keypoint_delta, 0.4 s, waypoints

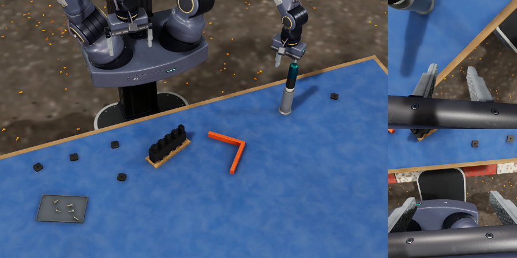R -181 1105 1237, -1 100 0, -94 -1 -35, 110. L 346 1358 1422, -1 100 1, -85 -1 53, 44. Base. Camera 1469, 1 77 64, 100 -1 0

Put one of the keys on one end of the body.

R500500500500499501500500501 L658533458501501497506500505 B500500500
